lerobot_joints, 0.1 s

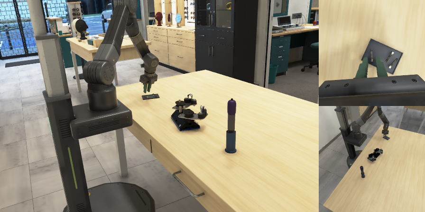R joints -37 51 92 36 33 -95, 433 306 58, -7 34 -94, 98 22 0, 19. Torso joints 480. Base. Camera -254 -1373 619, 39 85 -35, 90 -44 -7
{"j1.pos": -37.2, "j2.pos": 50.9, "j3.pos": 92.4, "j4.pos": 36.0, "j5.pos": 32.6, "j6.pos": -95.4, "grip.pos": 18, "t1.pos": 479.7, "forward.pos": 0.0, "left.pos": 0.0, "turn_left.pos": 0.0}

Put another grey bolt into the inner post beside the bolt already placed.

{"j1.pos": -36.2, "j2.pos": 53.7, "j3.pos": 91.4, "j4.pos": 40.9, "j5.pos": 32.3, "j6.pos": -100.9, "grip.pos": 18, "t1.pos": 479.8, "forward.pos": 0.0, "left.pos": 0.0, "turn_left.pos": 0.0}
